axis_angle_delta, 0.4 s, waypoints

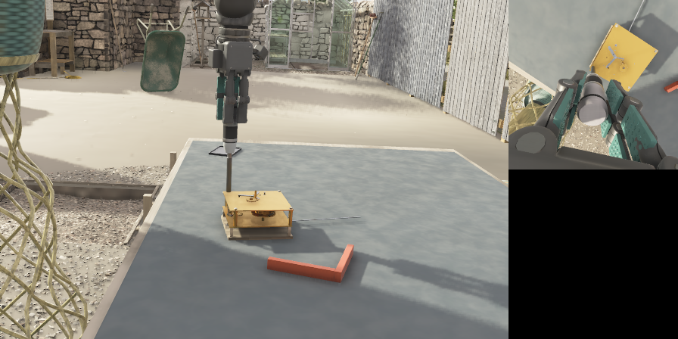R 596 -20 236, 0 1 -100, 38 -92 -1, 30. Camera 646 -1186 428, 0 97 -26, 100 1 5

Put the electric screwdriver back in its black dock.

position: -0.1 0.0 0.5; rotation: -0.58 0.80 0.16 0.2; gripper: 1.0
